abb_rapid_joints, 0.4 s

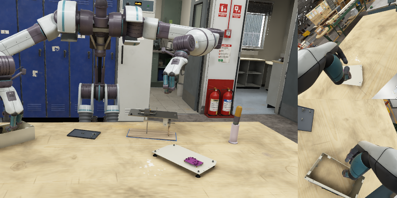R joints 42 59 -32 110 63 -89 -8, 539 -393 118, -39 -34 -86, 65 56 -52, 34, tips 22 31 153, 30 85 155, 6 85 155. L joints 86 77 -77 123 70 -51 20, 597 304 273, 0 0 -100, -87 50 0, 2, tips 24 -42 133, 27 -74 135, 9 -54 93. Torso joints 519. Base. Camera 1734 -21 532, -95 19 -24, 18 98 6
T_ROB_R: MoveAbsJ [41.7,59.2,-32.3,109.6,62.9,-89.3,-7.9], vmax, fine, tool0;
T_ROB_R: g_MoveTo 33.7;
T_ROB_R: Set_thumb [21.9,31.1,153.4];
T_ROB_R: Set_index [30.0,84.9,154.8];
T_ROB_R: Set_middle [6.1,85.3,154.5];
T_ROB_L: MoveAbsJ [86.2,77.4,-76.8,123.3,70.1,-51.0,20.4], vmax, fine, tool0;
T_ROB_L: g_MoveTo 1.7;
T_ROB_L: Set_thumb [24.0,-42.2,133.4];
T_ROB_L: Set_index [26.8,-74.5,135.0];
T_ROB_L: Set_middle [8.7,-54.1,92.7];
Set_torso [519.0];
Set_base [0.0,0.0,0.0];

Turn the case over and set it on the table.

T_ROB_R: MoveAbsJ [40.9,58.9,-32.6,108.6,62.1,-88.2,-8.3], vmax, fine, tool0;
T_ROB_R: Set_thumb [21.7,31.2,153.5];
T_ROB_R: Set_index [29.9,85.0,154.7];
T_ROB_R: Set_middle [6.0,84.8,154.5];
T_ROB_L: g_MoveTo 1.8;
T_ROB_L: Set_thumb [24.0,-41.4,133.6];
T_ROB_L: Set_index [26.8,-74.5,134.9];
T_ROB_L: Set_middle [8.7,-53.8,93.0];
